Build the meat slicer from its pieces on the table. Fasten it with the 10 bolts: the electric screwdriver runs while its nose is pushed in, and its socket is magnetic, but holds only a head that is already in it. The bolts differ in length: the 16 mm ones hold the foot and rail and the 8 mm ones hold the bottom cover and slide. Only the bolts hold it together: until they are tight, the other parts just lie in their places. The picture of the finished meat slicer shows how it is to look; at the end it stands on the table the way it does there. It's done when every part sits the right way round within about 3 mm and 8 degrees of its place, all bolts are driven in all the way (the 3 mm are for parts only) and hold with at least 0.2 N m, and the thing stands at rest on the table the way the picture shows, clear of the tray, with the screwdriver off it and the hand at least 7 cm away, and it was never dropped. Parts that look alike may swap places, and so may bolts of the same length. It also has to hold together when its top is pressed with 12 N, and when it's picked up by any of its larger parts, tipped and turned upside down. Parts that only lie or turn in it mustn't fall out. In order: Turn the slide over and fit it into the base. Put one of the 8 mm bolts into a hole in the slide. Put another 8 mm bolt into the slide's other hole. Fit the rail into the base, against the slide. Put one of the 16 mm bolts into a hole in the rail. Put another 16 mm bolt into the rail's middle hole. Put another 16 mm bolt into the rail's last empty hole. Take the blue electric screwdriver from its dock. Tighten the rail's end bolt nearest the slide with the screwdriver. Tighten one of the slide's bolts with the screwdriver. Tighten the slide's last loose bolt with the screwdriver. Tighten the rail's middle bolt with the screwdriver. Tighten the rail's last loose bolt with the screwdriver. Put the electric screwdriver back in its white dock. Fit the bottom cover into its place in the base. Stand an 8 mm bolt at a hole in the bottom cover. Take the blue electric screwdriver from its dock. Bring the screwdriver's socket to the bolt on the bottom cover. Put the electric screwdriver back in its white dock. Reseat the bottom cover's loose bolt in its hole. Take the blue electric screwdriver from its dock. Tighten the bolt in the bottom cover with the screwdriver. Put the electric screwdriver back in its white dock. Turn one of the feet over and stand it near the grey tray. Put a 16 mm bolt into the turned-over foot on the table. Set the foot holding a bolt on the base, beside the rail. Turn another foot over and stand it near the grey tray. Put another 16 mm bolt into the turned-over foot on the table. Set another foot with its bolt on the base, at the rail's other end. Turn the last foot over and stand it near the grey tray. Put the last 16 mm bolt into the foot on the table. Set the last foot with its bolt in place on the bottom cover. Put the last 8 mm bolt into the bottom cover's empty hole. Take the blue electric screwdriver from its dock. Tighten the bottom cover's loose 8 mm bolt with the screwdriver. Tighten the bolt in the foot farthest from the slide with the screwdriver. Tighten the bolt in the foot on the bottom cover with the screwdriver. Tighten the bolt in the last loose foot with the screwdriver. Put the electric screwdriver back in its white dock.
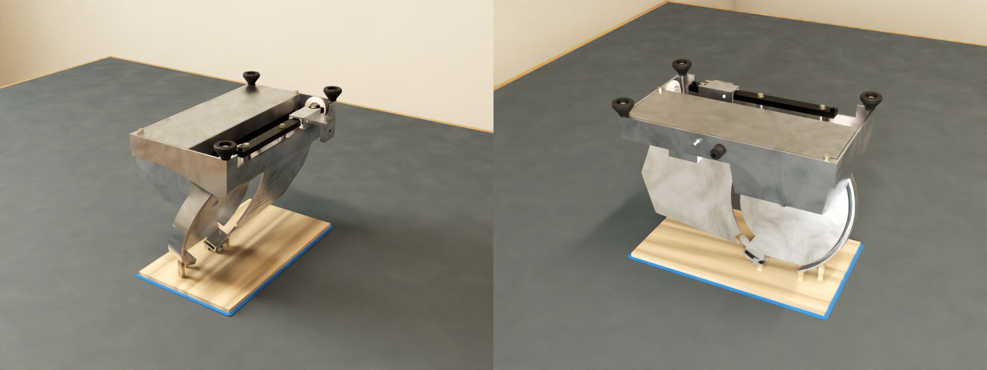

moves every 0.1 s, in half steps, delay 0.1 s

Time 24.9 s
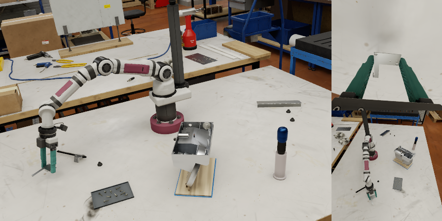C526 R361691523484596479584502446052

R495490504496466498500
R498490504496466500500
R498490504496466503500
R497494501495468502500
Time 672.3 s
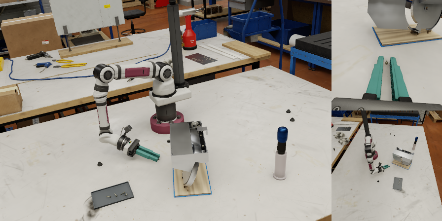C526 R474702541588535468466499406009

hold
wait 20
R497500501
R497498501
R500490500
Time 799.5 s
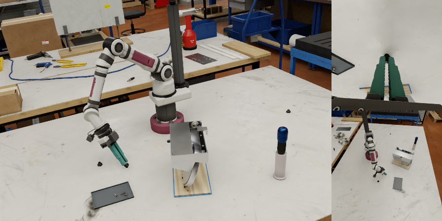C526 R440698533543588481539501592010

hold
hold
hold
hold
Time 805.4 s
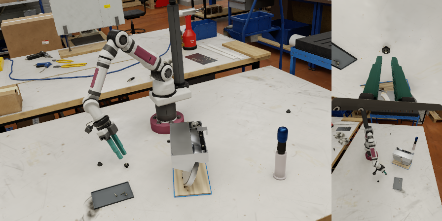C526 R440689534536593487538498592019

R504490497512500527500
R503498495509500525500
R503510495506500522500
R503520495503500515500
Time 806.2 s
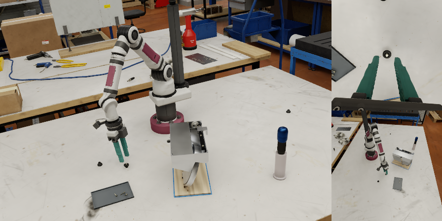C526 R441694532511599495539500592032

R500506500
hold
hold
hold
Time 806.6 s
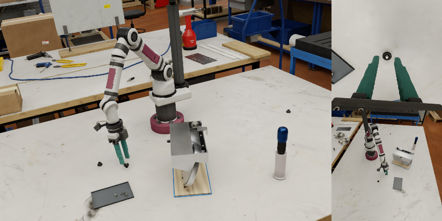C526 R441695532511599495539500592032

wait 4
R500502500
R502506501
R502510501
R500514500
R501516498
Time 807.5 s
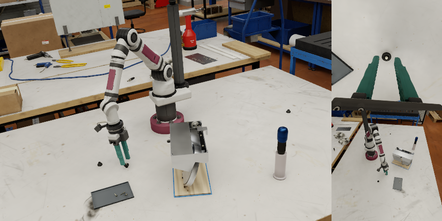C526 R441697532511599495539500592032

R503520499
R503522499
R500518500
R500510500
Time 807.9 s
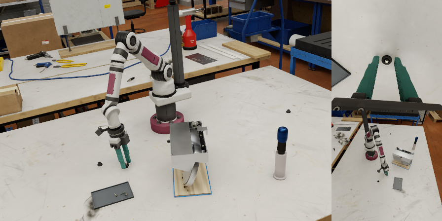C526 R441701532511599495539500592032

R500506500
hold
hold
R500500500500500500468
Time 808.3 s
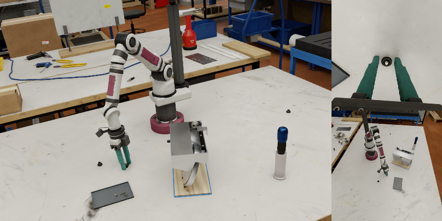C526 R441702532511599495539500592032

hold
hold
hold
hold
hold
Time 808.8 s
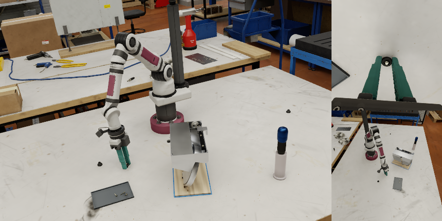C526 R441702532511599495539500592021

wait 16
R500496500
R501490498
R502480496
R504468489
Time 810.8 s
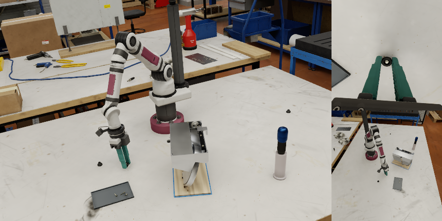C526 R441700532511599495539501592021

R511458472500502500500
R516454454500504500500
R524454436497504501500
R531454423496504500500
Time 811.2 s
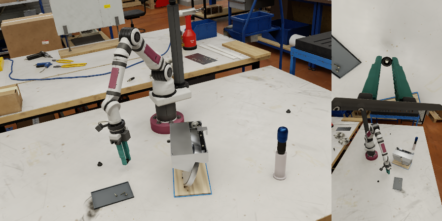C526 R445690522509599494541501591021

R535452421496506500500
R539448421493506501500
R544444421493506501500
R547444423493506501500
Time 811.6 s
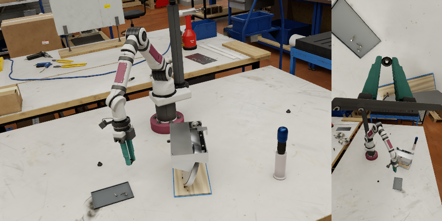C526 R452680508508599491544504590021

R550444427491506500500
R552442431491506500500
R555442434492506498500
R559442439492506498500
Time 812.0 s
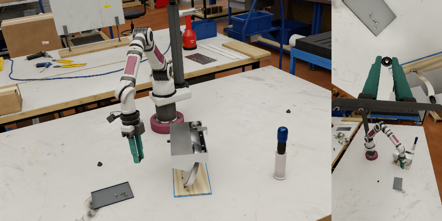C526 R464666490507599486549509587021

R563442444492508498500
R568444448492508498500
R575448452493508496500
R579452457493508496500
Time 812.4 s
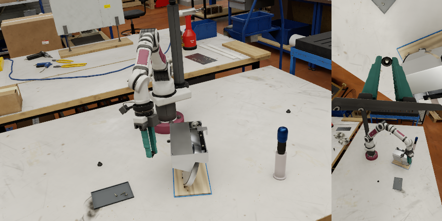C526 R479654479507598481554513583021

R584456464496510495500
R588460473497510494500
R593470485501510494500
R595480498506512494500
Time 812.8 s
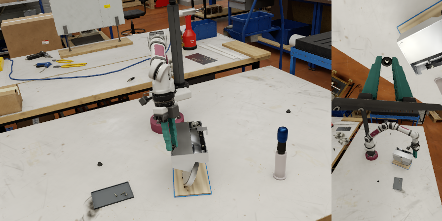C526 R496645473508597478560513579021

R592494515509512496500
R588504526514512496500
R571518532515510497500
R553530532514508499500
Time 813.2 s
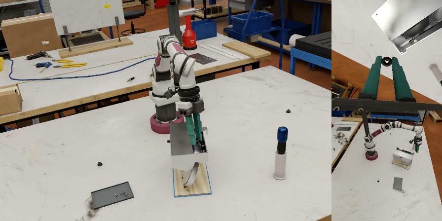C526 R516645478508599486568505573021

R535536524510504499500
R517532514505502498500
R508524507
R502516501
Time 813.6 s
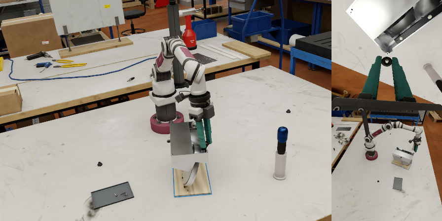C526 R521652482508599491570501572021

hold
hold
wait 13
R502502501
R502504501499500497500
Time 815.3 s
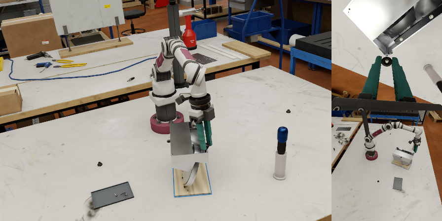C526 R521653482508599491570501572021

R500508500
R499510502
R500510500
R500508500
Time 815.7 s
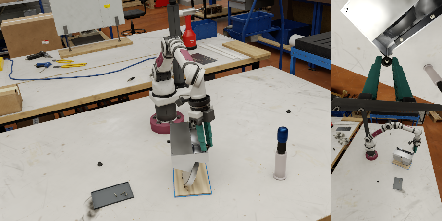C526 R521655482509599491570500572021

R500508500
R500506500
R500506500
R500506500
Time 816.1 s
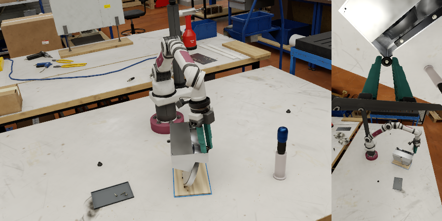C526 R521657482509599491570500572021

R500506500
R500504500
R500504500
hold
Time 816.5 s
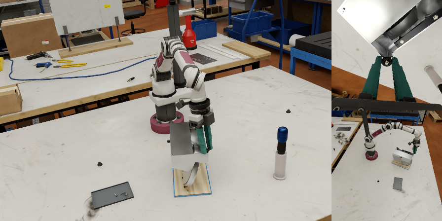C526 R521657482509599491570500572021

hold
hold
hold
hold
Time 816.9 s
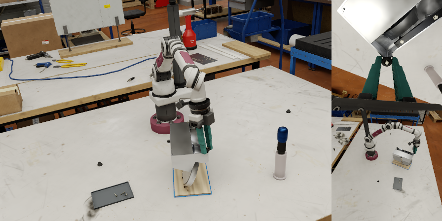C526 R521657482509599491570500572021

hold
hold
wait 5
R500504500500500500514
R500504500500500500508
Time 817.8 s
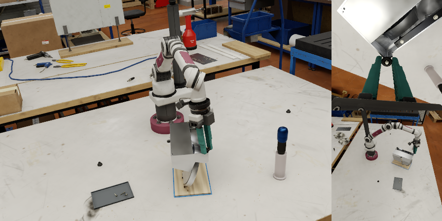C526 R521657482509599491570500572021

hold
hold
hold
hold
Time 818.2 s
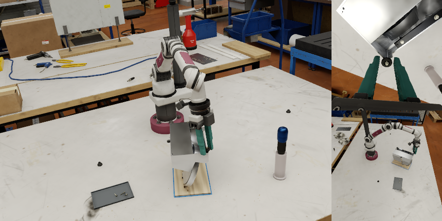C526 R521658482509599491570500572029

hold
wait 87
R500498500
R500496500
R500490500500500500509
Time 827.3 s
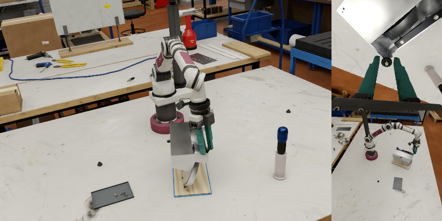C526 R521658482509599491570500572029

R499484502
R496476500
R494468499499500502500
R483464493498500504500
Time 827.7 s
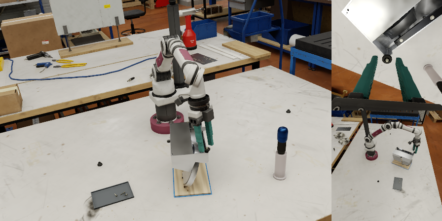C526 R521652482509599490570501572038

R469464485496502507500
R448472478496504511500
R427484475498506515500
R411496478498508520500
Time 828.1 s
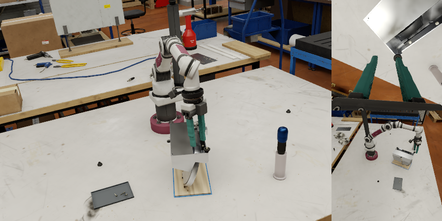C526 R512646478503599488571507570038

R401504489502510522500
R397510500507510524494
R398514510510508524500
R399520517512508523500
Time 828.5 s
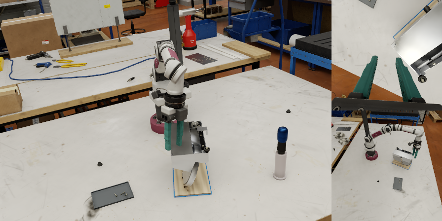C526 R488648477485599492574517566032

R401526523514510524500
R402530528516510525500
R405532535520510522500
R410534544522510522500
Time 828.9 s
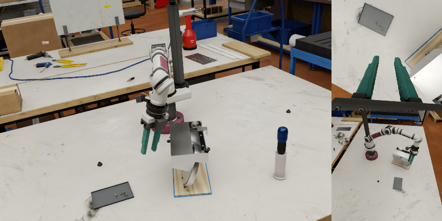C526 R467654483469595505575521562032

R416534552525508521500
R421536559528508520500
R426536564531508519500
R427536569532508517500
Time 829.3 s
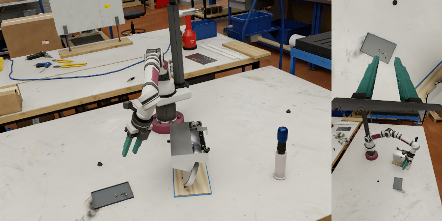C526 R449662495457587525576519562032

R428536572532506516500
R435538572533506514500
R439540574535506515500
R439542574535506515500
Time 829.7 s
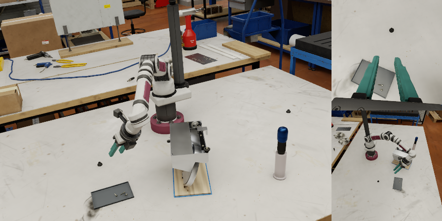C526 R436669508451575544577514562032

R442544571534504512500
R443546569534504512500
R447550567534504512500
R453554561531502510500
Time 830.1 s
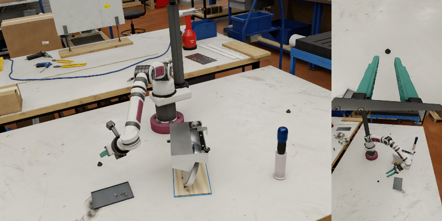C526 R423679524447557563579506561032

R459558553526502507500
R468556542518500505500
R475550532510500503500
R486538522504500502500
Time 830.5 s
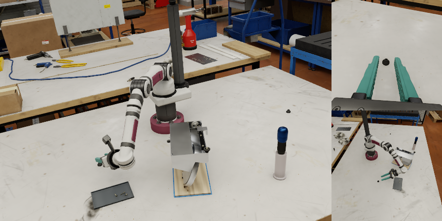C526 R414692535445542572580499561032

R493526512
R497514505
hold
hold
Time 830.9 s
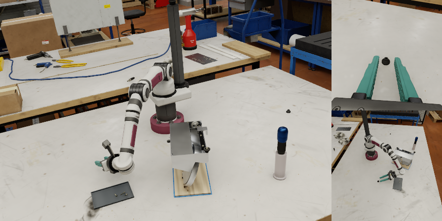C526 R413695537445542572580499561032

hold
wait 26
R500502500
R499506502
R497508505
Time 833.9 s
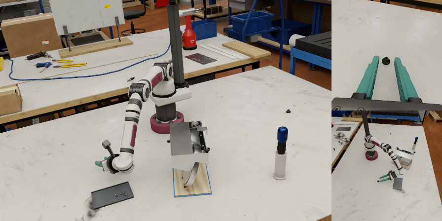C526 R413696537445542572580499561032

R494514511
R491518513
R489520517
R489520517
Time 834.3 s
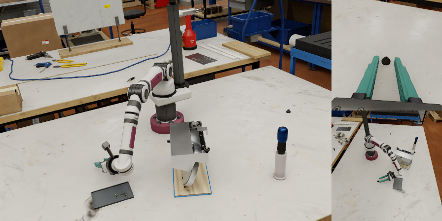C526 R411699540445542572579499561032

R490516515
R491510511
R494504506
R496502503
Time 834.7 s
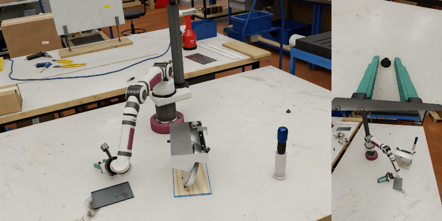C526 R409702542445542572580499561032

hold
R499502502500500500468
hold
hold
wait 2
